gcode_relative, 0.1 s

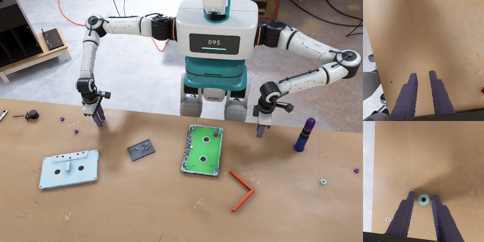R 323 -537 19, 0 0 -100, 100 -2 0, 33. L 358 227 109, 0 0 -100, 100 -2 0, 23. Base. Camera 1151 72 1210, -59 -14 -80, -16 99 -5

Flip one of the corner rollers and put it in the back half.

T1 G91 G1 X0.0 Y0.0 Z0.0 A0.0 B0.0 C0.0 S0.0
